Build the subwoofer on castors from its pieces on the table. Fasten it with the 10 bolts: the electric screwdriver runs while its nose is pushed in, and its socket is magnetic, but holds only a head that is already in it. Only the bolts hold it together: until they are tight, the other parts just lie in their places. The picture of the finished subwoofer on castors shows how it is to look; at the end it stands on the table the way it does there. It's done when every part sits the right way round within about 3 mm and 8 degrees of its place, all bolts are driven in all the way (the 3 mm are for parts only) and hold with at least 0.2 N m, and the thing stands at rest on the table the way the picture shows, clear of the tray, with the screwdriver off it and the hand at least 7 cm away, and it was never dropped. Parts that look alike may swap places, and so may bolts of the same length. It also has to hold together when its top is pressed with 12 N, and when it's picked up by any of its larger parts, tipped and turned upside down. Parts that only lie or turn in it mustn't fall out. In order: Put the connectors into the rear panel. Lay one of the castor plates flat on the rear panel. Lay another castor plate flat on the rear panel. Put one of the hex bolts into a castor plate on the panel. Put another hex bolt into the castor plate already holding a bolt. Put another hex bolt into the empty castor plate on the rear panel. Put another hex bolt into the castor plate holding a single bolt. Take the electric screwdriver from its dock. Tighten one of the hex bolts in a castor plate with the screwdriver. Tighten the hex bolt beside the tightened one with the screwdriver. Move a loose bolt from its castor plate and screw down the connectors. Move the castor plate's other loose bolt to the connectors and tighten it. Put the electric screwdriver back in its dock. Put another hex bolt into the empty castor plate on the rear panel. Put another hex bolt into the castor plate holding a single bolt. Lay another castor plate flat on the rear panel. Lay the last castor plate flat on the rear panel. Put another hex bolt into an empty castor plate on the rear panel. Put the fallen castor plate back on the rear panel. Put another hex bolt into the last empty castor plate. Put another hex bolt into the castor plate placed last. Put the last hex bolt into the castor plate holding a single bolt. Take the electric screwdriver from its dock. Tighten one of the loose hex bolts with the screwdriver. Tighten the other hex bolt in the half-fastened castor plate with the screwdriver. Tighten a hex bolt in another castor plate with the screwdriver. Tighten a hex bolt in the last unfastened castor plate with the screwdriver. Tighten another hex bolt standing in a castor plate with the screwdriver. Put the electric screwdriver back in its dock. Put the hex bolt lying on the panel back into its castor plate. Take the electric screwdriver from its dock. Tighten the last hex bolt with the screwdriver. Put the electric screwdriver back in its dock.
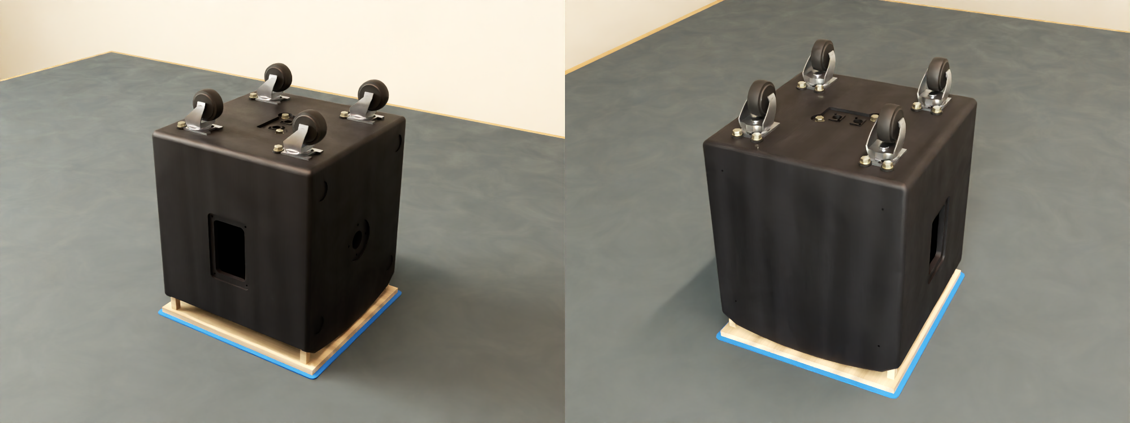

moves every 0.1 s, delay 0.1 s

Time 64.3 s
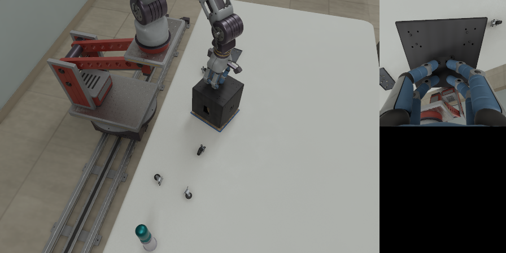C558 R524704433493600504437498423015t518484646i518515647m482515647r482484647e480585488

R497501500
R498501499
R499501498
R501501498
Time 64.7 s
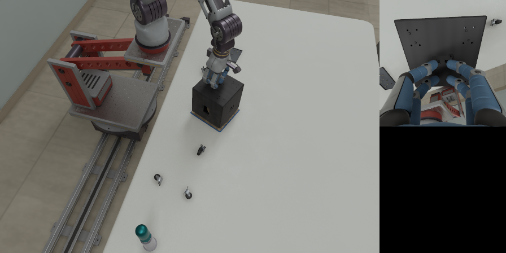C558 R523704433493600504437498423016t518483647i518516646m482515647r482484647e479585488

R502501498t501501500
R502501499
R502501500
R503501502
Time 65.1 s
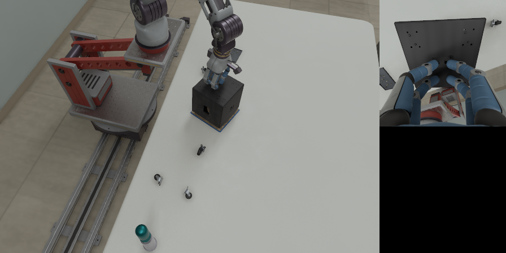C558 R523704432493600504437498423016t519484647i518516646m482515647r482484647e480585488

R502500502
R500500502t500499500
R498500501t499499500i500499500
hold
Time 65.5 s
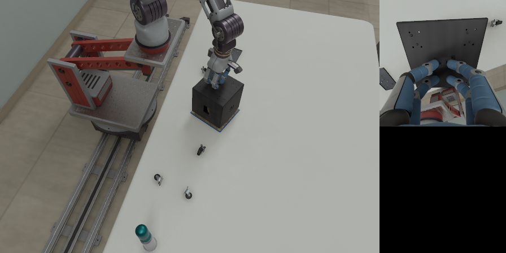C558 R524704433493600504437498423015t519485646i518516647m482515647r482484647e480585488

R499501500
R499502499
hold
R500502499
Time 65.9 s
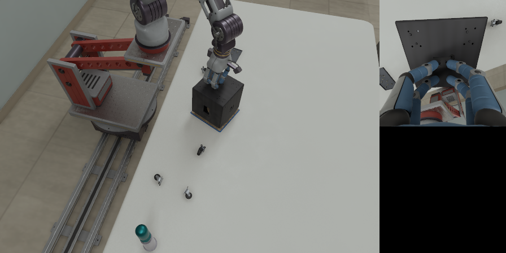C558 R523704433493600504437498423015t518484646i518515646m482515647r482484647e480585488

hold
hold
Rt500500501
Ri500501500
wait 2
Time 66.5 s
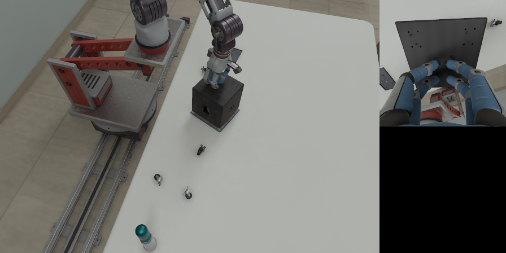C558 R524704432493600504437498423015t518484647i518515646m482515647r482484647e480585488

hold
Rt501500500i500501501
R499502500
R498502501
hold
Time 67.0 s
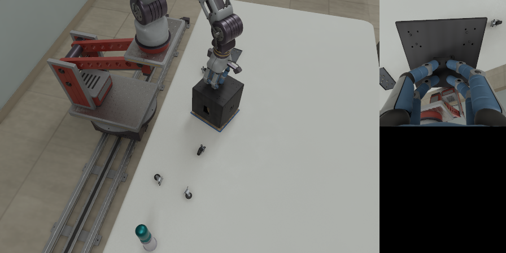C558 R523704433493600504437499423015t518484647i518515647m482515647r482484647e479585488

R499502499
R499502498
R500502498
hold
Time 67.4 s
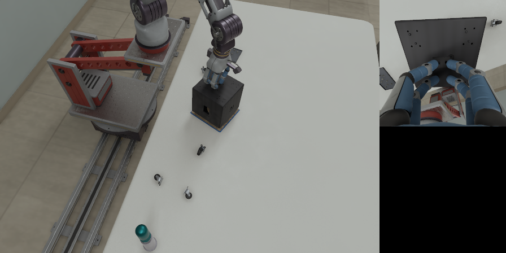C558 R523704432493600504437499423016t519484647i518515647m482515647r482484647e479585488

R502502499
R502502500
R502501502i500501500
R501501503t499500500
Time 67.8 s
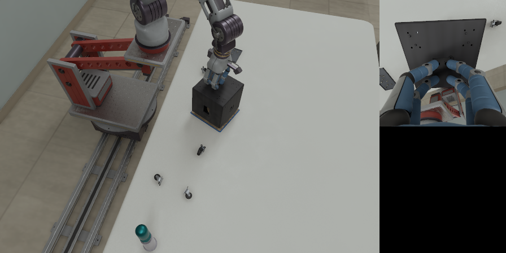C558 R524704432493600504437498423015t519485647i518516647m482515647r482484647e480585488

R500501503t499499500
R499501502
R498501500i500499500
R498501499
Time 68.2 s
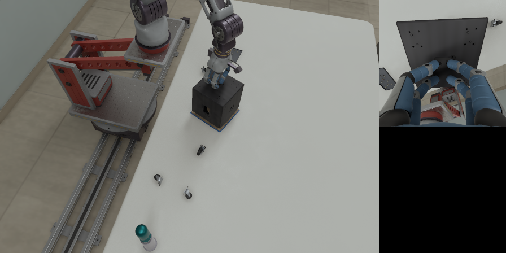C558 R524704433493600504437498423015t518486646i518517647m482515647r482484647e480585488

R498501499
Rt500499500
hold
hold
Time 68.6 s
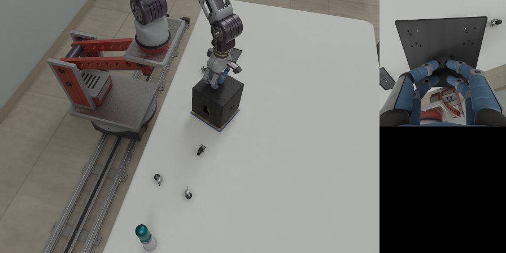C558 R523704433493600504437498423015t518484646i518515646m482515647r482484647e479585488

hold
Rt501500500
hold
Rt501500501
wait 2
Ri500501500
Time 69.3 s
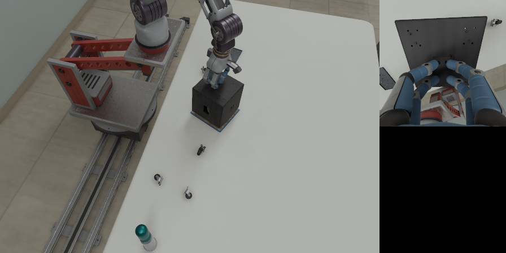C558 R523704433493600504437498423015t519484647i518515647m482515647r482484647e479585488

hold
hold
Rt499500500
Ri500501501
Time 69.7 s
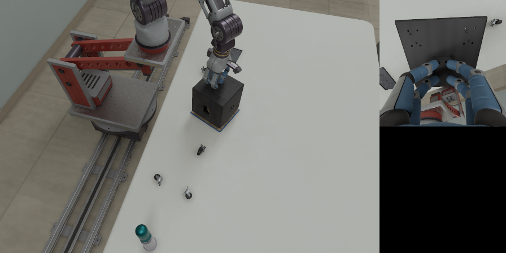C558 R523704433493600504437498423015t519485647i518515646m482515647r482484647e479585488

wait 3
Ri500501500
Rt500499500
hold
hold
Rt501499500
hold
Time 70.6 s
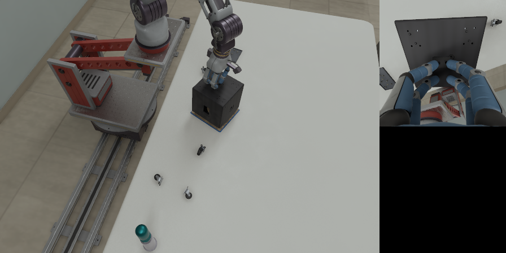C558 R523704433493600504437498423015t518484646i518515646m482515647r482484647e479585488

hold
Ri500502501
hold
hold
Rt500500501
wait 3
Rt499499501
hold
Ri500501500
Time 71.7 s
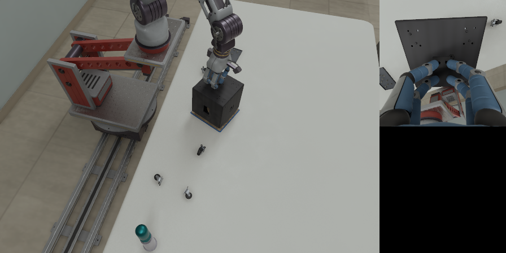C558 R523704433493600504437498423015t518485647i518516647m482515647r482484647e479585488

Rt500499500
hold
hold
hold
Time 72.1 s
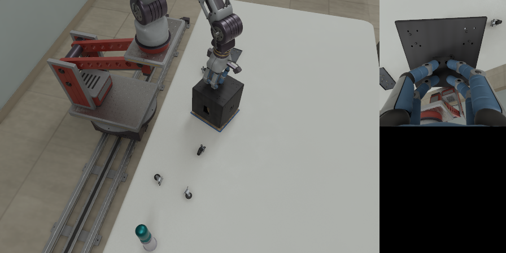C558 R523704433493600504437498423016t518485647i518516647m482515647r482484647e479585488

Rt500499500i500500501
Ri500499500
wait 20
Rt500500501
hold
hold
hold
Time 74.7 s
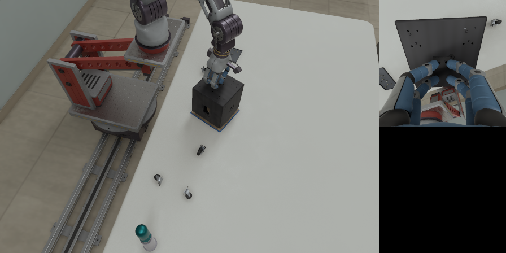C558 R523704433493600504437498423015t518485647i518516647m482515647r482484647e479585488

R500499500
R500496500t500498500i500501500m500501500r500499500
R500492500t500495500i500504500m500505500r500496500
R500488500t500492499i500508500m500508500r500492500
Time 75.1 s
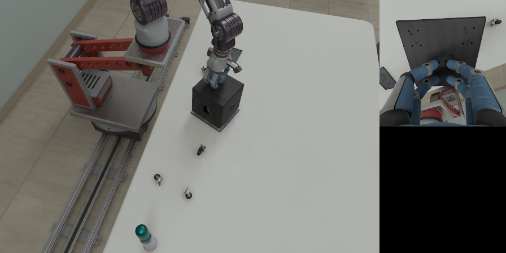C558 R523703433493600504437498423016t518484647i518516647m482516647r482484647e479585488

R500488500t500490500i500510500m500511500r500490500
R500491499t500492500i500509500m500509500r500491500
R500495500t500495500i500506500
R500498500
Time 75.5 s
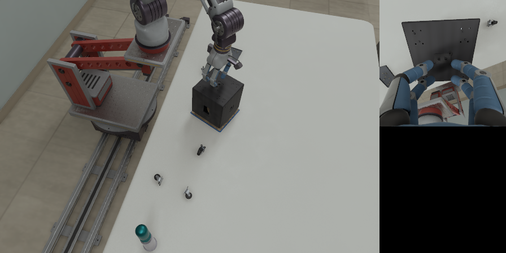C558 R523699433493600504437498423037t518473647i518526647m482526647r482474647e478584490

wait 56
Rt500502500i500498500m500498500r500502500
R500503500t500506500i500494500m500494500r500506500
R500507499501500500500t500509500i500491500m500491500r500509500
R500509499t500508500i500489500m500489500
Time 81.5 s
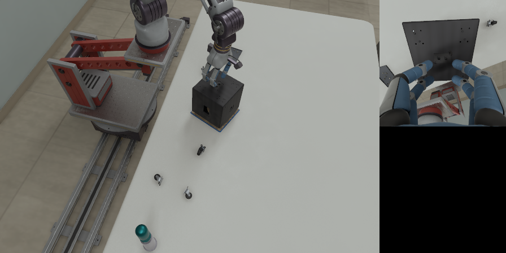C558 R523699433493600504437498423036t518474647i518526647m482526647r482474647e478583490

R500508499501499500500t500507498i500491497m500491497r500510497
R500507500t500515495i500479492m500479492r500521492
R500506500t500522490i500470485m500471485r500531485
Rt500519491i500474487m500474487r500527487
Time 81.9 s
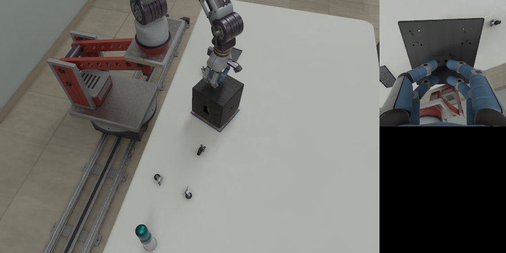C558 R523702432492600505437499422011t518485645i518513644m482513644r482487644e479585488

R500502500t500492504i500511506m500510505r500490505
hold
Ri500512505
hold
